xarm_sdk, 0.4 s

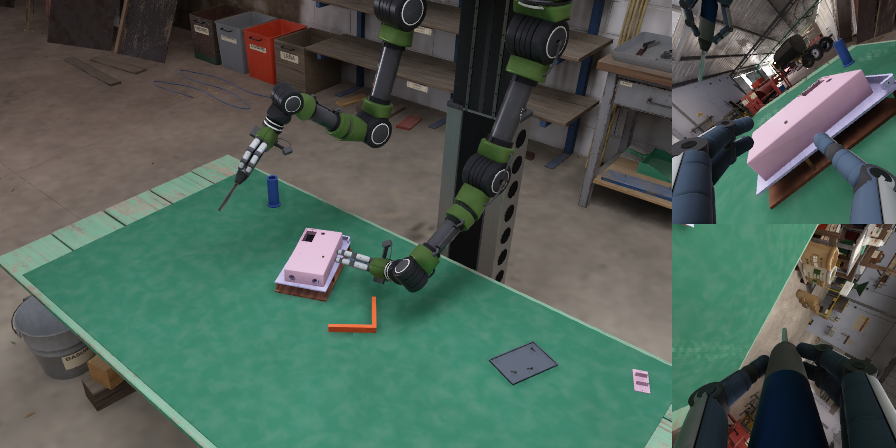R 636 -320 362, 86 16 -49, 32 57 75, 26, tips 0 -22 145, 12 21 146, -12 21 146. L 494 -70 98, 27 -96 -3, -72 -18 -67, 65, tips 0 41 145, 12 -41 147, -12 -40 146. Base. Camera 1633 961 1231, -61 -57 -55, -68 73 -1
right.set_servo_cartesian([635.8, -319.8, 361.8, 123.0, 26.2, 116.4])
right.set_gripper_position(175)
right.move_thumb(0.0, -21.8, 144.9)
right.move_index(11.5, 21.3, 145.8)
right.move_middle(-11.5, 21.1, 145.8)
left.set_servo_cartesian([493.6, -70.3, 98.1, -92.6, -47.8, -162.5])
left.set_gripper_position(437)
left.move_thumb(0.0, 41.4, 145.0)
left.move_index(11.5, -40.7, 146.5)
left.move_middle(-11.5, -40.5, 146.2)
base.move(0.0, 0.0, 0.0)

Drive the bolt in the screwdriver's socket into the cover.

right.set_servo_cartesian([622.8, -281.7, 349.3, 134.7, 31.6, 140.0])
right.set_gripper_position(76)
right.move_thumb(0.0, -1.6, 137.4)
right.move_index(11.5, 4.8, 139.9)
right.move_middle(-11.5, 3.8, 139.1)
left.set_servo_cartesian([493.5, -70.2, 98.2, -92.6, -47.8, -162.5])
left.set_gripper_position(439)
left.move_thumb(0.0, 41.6, 145.0)
left.move_index(11.5, -40.5, 146.4)
left.move_middle(-11.5, -40.2, 146.1)
base.move(0.0, 0.1, 0.0)
